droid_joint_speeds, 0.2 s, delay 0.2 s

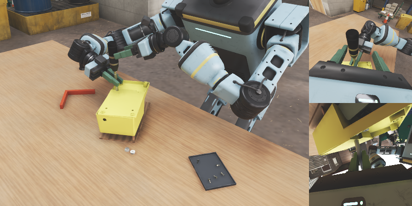R joints 87 41 -46 83 -55 80 -63, 545 -147 154, -17 91 -38, -98 -14 11, 11. L joints 99 13 -59 110 -131 56 21, 522 -137 267, 42 -83 -36, -90 -43 -5, 75. Torso joints 335. Base. Camera 1160 668 656, -61 -61 -51, -71 70 0

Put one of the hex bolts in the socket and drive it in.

[0.25, -0.33, -0.12, -0.60, 0.06, 0.70, -0.40, 1.00, 0.00, 0.00, 0.00, 0.00, 0.00, 0.00, 0.00, 0.32, 0.000, 0.000, 0.000, 0.00]
